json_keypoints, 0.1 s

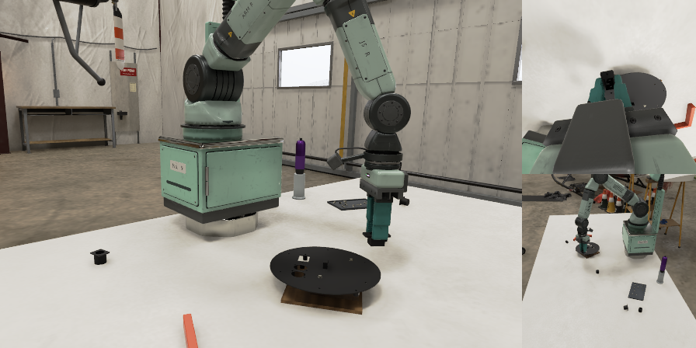R 431 56 852, 1 -1 -100, 79 -61 1, 21. Camera 806 -572 1091, -74 65 -19, 66 75 2
{"arm": {"points": [430.4, 57.1, 971.6, 414.8, 68.9, 851.5, 447.5, 43.9, 851.8]}}

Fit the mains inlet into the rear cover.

{"arm": {"points": [423.4, 48.0, 978.8, 417.0, 54.5, 858.7, 431.0, 39.8, 858.8]}}
